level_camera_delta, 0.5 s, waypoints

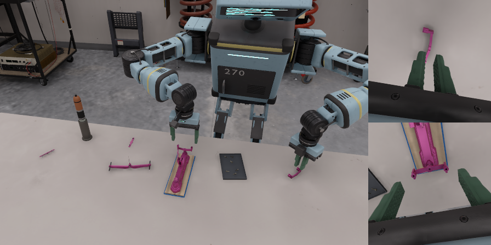R 1 740 881, 1 100 0, -98 1 21, 84. L 455 799 790, 1 100 0, 60 0 -80, 14. Base. Camera 861, 0 60 80, 100 0 0

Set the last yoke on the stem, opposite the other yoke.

R500501500 L501548501500500500500 B500500500
